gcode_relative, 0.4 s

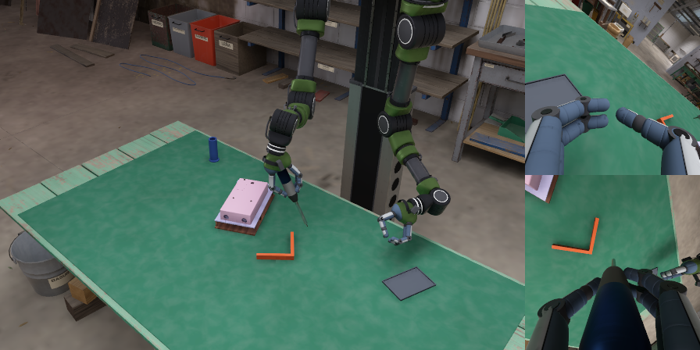R 569 86 266, -20 33 -92, -84 43 33, 25, tips 0 -21 144, 12 23 146, -12 20 146. L 411 382 120, 91 3 -42, 24 -85 47, 8, tips 0 13 130, 12 -12 130, -12 -12 130. Base. Camera 1633 961 1231, -61 -57 -55, -68 73 -1

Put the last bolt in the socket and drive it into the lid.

T1 G91 G1 X-21.4 Y-91.3 Z4.7 A-6.2 B-3.0 C0.0 S10.6
T2 G91 G1 X-39.2 Y15.5 Z3.6 A-2.5 B15.4 C0.1 S7.9
